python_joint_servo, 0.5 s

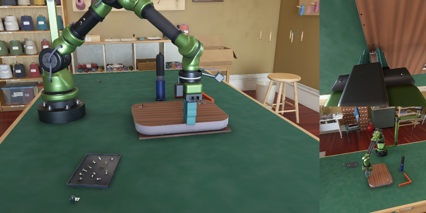R joints 18 43 -20 84 -2 65 120, 425 -254 51, 0 0 -100, -1 100 0, 25. Camera 200 -1078 375, 15 94 -32, 99 -16 -1
arm.servo_j([0.309, 0.757, -0.343, 1.465, -0.028, 1.135, 2.097])
arm.gripper.move(0.025)

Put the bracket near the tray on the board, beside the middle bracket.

arm.servo_j([0.336, 0.741, -0.354, 1.400, -0.070, 1.234, 2.041])
arm.gripper.move(0.028)
